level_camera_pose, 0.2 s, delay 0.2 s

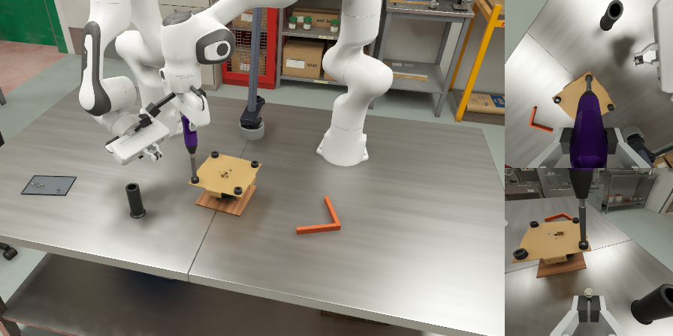R -295 755 1053, 75 39 -53, -57 -1 -82, 3. L -172 589 979, 0 100 0, -55 0 84, 34. Camera 1653, 0 61 80, 100 -1 0
R426689513575539447443499418003 L457647495500600500445500584034

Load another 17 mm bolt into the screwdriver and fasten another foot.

R429690512576538447442500418000 L457641495500600500445500583000
